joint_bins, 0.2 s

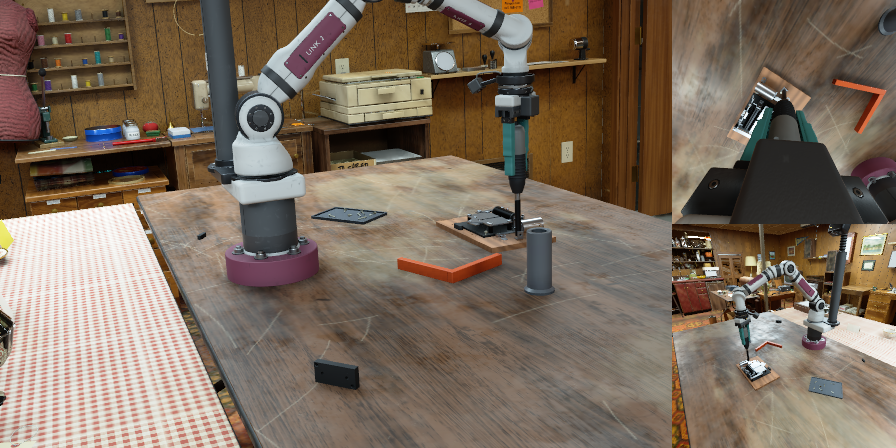R joints 9 39 79 -20 73 32, 465 -78 152, -1 0 -100, -88 -47 1, 33. Camera -315 -1402 450, 29 92 -25, 95 -32 -7

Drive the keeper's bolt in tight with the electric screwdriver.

129 128 126 127 131 126 73
